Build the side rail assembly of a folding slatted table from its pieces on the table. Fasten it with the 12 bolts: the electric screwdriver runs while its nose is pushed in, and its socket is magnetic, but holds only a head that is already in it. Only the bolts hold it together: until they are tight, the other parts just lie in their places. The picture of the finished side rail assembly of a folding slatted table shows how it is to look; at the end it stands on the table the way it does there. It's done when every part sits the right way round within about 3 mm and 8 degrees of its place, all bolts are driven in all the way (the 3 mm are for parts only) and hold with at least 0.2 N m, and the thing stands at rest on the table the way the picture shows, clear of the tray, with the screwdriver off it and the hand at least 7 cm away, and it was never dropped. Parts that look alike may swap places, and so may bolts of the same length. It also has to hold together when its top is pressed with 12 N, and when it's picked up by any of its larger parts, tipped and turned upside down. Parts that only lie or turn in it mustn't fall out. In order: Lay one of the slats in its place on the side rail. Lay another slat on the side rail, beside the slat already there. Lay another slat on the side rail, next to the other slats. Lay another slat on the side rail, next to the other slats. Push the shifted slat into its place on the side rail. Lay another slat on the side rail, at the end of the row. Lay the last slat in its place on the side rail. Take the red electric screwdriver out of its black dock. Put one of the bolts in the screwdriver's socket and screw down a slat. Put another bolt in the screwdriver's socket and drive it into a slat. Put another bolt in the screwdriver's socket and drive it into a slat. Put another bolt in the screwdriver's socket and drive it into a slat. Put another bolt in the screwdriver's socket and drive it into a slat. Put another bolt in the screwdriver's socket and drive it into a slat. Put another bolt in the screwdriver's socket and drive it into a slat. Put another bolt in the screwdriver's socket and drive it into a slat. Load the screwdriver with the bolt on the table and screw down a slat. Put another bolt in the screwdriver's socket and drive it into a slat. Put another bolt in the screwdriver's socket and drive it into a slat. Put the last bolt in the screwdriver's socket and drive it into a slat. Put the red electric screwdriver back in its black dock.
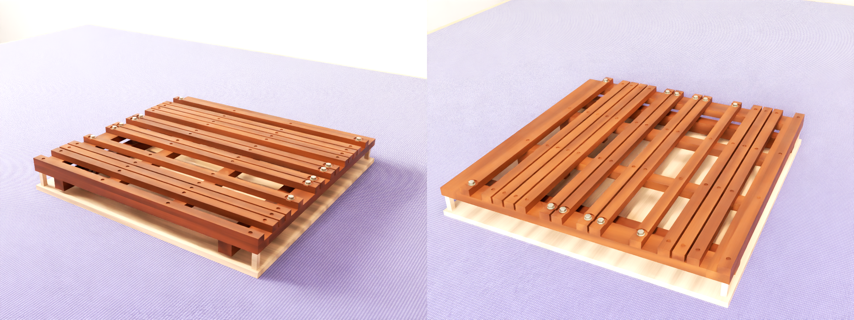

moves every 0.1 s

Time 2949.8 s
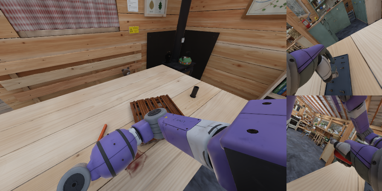C539 R449605217490581442468442425000t567595579i521542581m504538576r488536569e517580309 L367618230495600495564507577001t517465607i518441608m506457574r490460566e392550181 E464539

hold
hold
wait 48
L499502500
L498507502
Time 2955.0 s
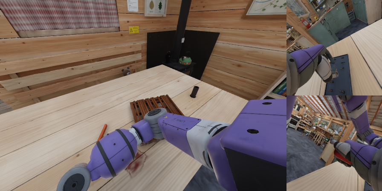C539 R449605217490581442469442425000t567595579i521542581m504538576r488536569e517580309 L367619230495600495564507577001t517465607i518441608m506457574r490460566e392550181 E464539

L497512503
L497516504
L497516504
L498514502
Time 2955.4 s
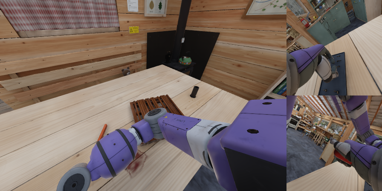C539 R449605217490581442469442425000t567595579i521542581m504538576r488536569e517580309 L366624231495600495564508577001t517465607i518441608m506457574r490460566e392553183 E464539

L499510500500500500500
L500508499
L501507500
L501506500
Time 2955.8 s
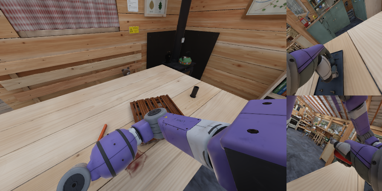C539 R449605217490581442469442425000t567595579i521542581m504538576r488536569e517580309 L365628231495600494564508577001t517465607i518441608m506457574r490460566e393555184 E464539

L500505500
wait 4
Lt501500501
hold
hold
Lt501500502
Lt500499501i500502500
Lt500499500i500502499
